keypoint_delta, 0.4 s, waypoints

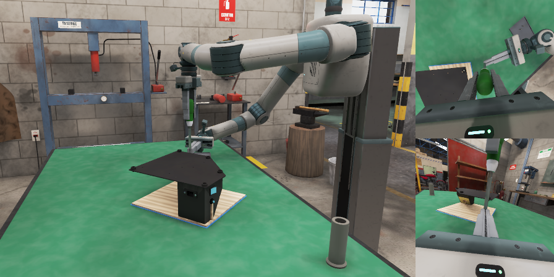R -74 384 1363, -24 2 -97, -97 1 24, 2. L -76 232 1353, 0 100 0, 48 0 88, 36. Base. Camera 486, 0 24 97, 100 0 0

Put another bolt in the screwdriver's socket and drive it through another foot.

R500497500514503497486503504 L500501500494500491504500508 B500501500
